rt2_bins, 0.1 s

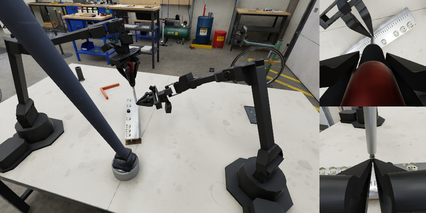R 270 43 114, -36 86 -37, 92 39 0, 2. L 265 66 252, 0 -9 -100, -96 26 -3, 34. Camera -310 -211 571, 77 20 -60, 26 -97 1

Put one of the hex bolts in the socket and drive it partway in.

0 128 128 130 128 128 128 255 128 128 128 128 128 128 162
